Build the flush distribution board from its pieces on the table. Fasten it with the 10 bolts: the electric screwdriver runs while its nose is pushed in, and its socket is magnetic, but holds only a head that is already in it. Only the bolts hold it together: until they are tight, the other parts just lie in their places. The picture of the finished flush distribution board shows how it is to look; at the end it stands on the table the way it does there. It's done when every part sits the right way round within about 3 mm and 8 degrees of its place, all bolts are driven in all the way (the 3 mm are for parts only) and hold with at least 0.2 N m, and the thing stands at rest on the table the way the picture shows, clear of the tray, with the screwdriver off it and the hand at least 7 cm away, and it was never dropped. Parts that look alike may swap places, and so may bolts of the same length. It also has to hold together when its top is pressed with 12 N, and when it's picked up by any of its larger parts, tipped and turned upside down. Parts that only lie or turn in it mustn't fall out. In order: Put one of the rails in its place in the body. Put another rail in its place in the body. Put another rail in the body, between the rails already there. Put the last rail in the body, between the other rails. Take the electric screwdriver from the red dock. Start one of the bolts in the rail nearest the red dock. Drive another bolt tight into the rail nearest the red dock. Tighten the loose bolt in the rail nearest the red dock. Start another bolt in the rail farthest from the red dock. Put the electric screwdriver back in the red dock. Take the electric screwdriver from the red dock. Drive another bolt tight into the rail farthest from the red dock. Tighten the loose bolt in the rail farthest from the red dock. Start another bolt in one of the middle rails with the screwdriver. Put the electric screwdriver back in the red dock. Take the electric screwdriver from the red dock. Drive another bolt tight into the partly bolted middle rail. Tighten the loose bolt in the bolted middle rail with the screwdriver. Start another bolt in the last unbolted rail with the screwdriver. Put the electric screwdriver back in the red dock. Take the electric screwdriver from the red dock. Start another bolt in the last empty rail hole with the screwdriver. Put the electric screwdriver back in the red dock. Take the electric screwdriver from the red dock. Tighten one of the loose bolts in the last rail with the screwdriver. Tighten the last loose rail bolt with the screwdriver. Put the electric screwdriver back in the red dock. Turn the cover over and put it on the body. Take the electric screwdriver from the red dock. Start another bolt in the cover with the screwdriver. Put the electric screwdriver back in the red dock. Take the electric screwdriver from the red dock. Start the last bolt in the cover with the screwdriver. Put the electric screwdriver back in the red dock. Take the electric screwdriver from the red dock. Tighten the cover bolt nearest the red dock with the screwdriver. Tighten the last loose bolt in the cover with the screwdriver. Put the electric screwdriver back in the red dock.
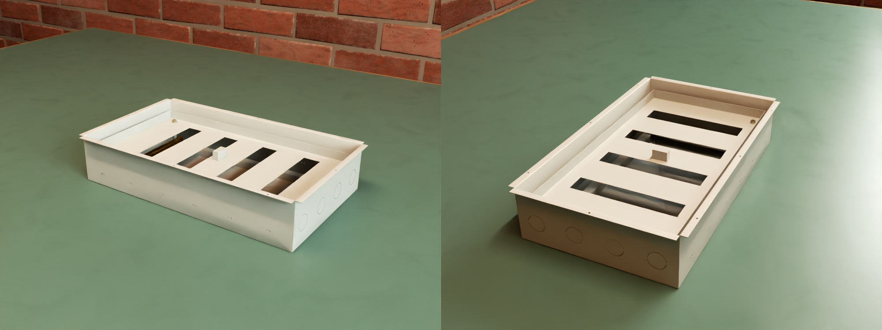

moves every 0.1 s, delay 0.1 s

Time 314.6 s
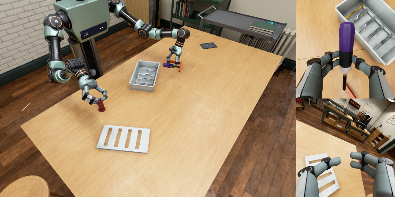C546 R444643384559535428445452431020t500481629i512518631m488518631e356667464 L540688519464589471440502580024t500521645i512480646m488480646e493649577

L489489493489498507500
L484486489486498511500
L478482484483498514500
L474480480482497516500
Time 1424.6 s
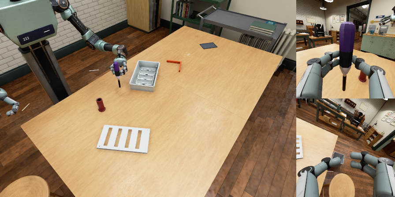C546 R361628351560535428446452431020t500481629i512518631m488518631e275656429 L450664467494504400400501506024t500521646i512480647m488480646e389667572

L500498502
hold
hold
hold
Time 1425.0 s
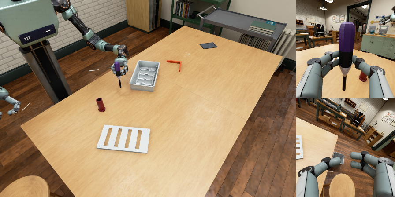C546 R362628352560535428446452431020t500481629i512518631m488518631e275656429 L451665467494504400400501506024t500521646i512480647m488480646e389668572

hold
hold
hold
hold
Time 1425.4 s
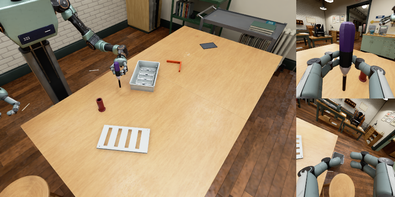C546 R362628352560535428446452431020t500481629i512518631m488518631e275656429 L451665467494504400400501506024t500521646i512480647m488480646e389668572

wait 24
Lm500517494
hold
hold
hold
hold
hold
hold
hold
hold
hold
hold
hold
hold
L496497498
L492495494499502499500
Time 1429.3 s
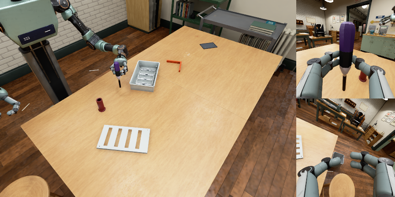C546 R362628352560535428446452431020t500481629i512518631m488518631e275656429 L451665467494504400400501506024t500521646i512480647m488480646e389668572

L486490487498504499500
L480485479498505498500
L475480472498506497500
L471477468498507497500
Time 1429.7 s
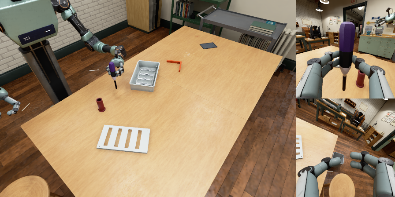C546 R362628352560535428446452431020t500481629i512518631m488518631e275656429 L444660459488502401401504512024t500521646i512480647m488480646e387668567

L467480467498509498500
L466488468500510499500
L468496472502509501500
L471504478503508502500
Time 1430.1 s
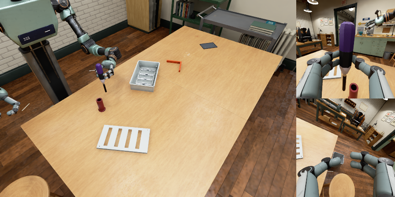C546 R362628351560535428446452431020t500481629i512518631m488518631e275656429 L429654445475501403403506525024t500521646i512480647m488480646e383667553

L478507485503507503500
L486506492502504502500
L492503498501502501500
L497501501
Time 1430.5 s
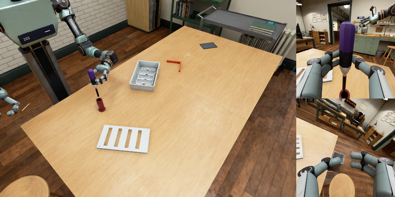C546 R362628351560535428446452431020t500481629i512518631m488518631e275656429 L421657438467504406406502533024t500521646i512480647m488480646e380666546

hold
hold
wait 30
L499501501
L499505501
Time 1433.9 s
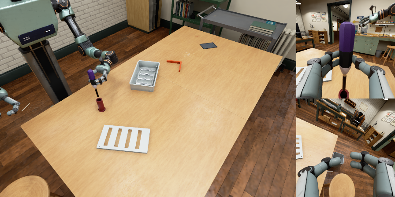C546 R362628351560535428446452431020t500481629i512518631m488518631e275656429 L421658438467504406406501533024t500521646i512480647m488480646e380666546

L499512502
L499519503
L500525503
L500529502
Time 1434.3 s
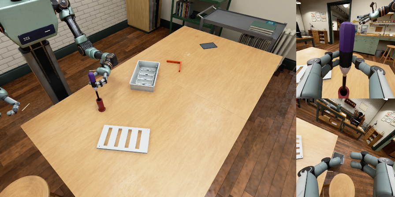C546 R362628351560535428446452431020t500481629i512518631m488518631e275656429 L420663439467504406406501533024t500521646i512480647m488480646e379667546

L500530501
L499528501
L499523501
L499518501
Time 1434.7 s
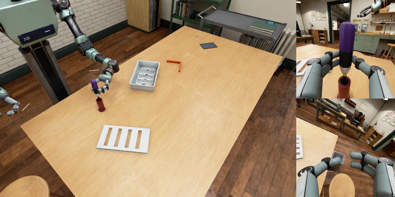C546 R362628351560535428446452431020t500481629i512518631m488518631e275656429 L421677439467504406406501533024t500521646i512480647m488480646e379667546

L499510501
L499505502
hold
L500499501
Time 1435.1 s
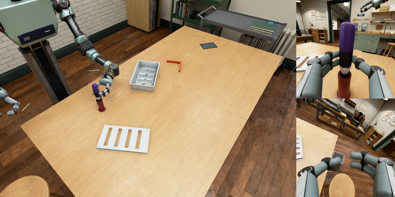C546 R362628351560535428446452431020t500481629i512518631m488518631e275656429 L420683439467504406406501533024t500521646i512480647m488480646e380666546

hold
hold
hold
hold
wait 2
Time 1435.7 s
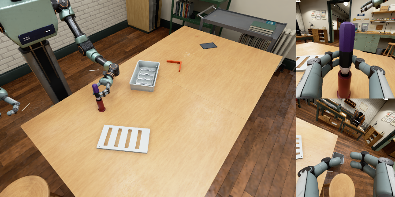C546 R362628351560535428446452431020t500481629i512518631m488518631e275656429 L421683438467504406406501533024t500521646i512480647m488480646e380666546

hold
L499499502
L499500502
L499502501
L500503501
L500504501
